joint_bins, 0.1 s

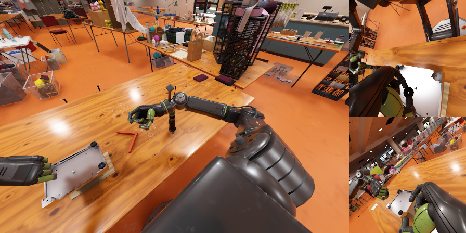R joints 25 60 -32 112 127 -42 16, 408 -119 252, -34 90 -26, 94 35 0, 22, tips 17 21 107, 17 72 108, 6 44 74, -10 40 66, -22 39 60. L joints 69 52 -61 100 104 -84 -92, 461 197 197, 38 -7 -92, 61 77 19, 10, tips 17 -29 107, 18 -64 108, 6 -45 63, -11 -43 56, -22 -42 51. Torso joints 409. Base. Head -40 46. Camera 83 -52 618, 52 -45 -73, -65 -76 0

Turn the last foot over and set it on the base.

128 128 128 128 128 128 128 57 128 128 128 128 128 128 128 128 128 128 128 128 128 128 128 128 128 127 124 133 122 136 0 128 128 128 128 128 128 128 128 128 128 128 128 128 128 128 128 128 128 128 128 128
